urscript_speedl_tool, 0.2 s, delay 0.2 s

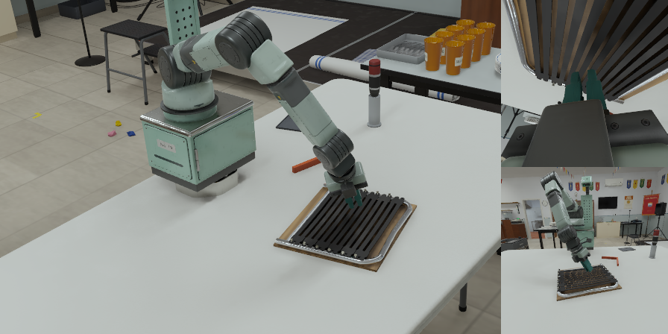R 196 939 1524, 27 89 37, -96 27 3, 11. Camera 1006, -4 47 88, 100 8 0

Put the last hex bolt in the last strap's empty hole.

speedl(in_tool([-0.209, -0.032, 0.083, 0.00, 0.09, -0.68]), a=5)
rq_move(225)
